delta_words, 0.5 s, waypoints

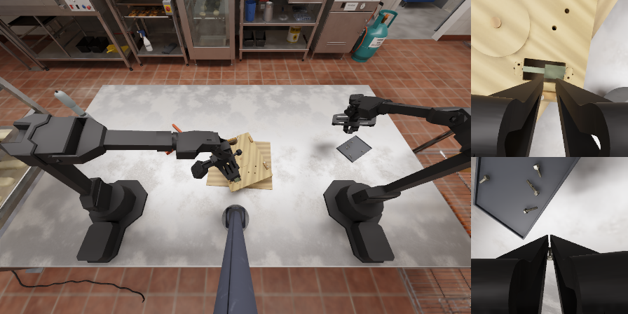R 538 587 481, 40 91 12, -87 34 35, 2. L -9 551 259, 25 97 3, 43 -8 -90, 11. Head 0 60. Camera 1412, 0 87 50, 100 0 0

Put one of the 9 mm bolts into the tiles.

R left 96 up 20 away 79 tipaway 13 ccw 25 tipright 15 close 2 L right 28 up 16 away 67 tipnear 9 ccw 29 tipright 9 open 4
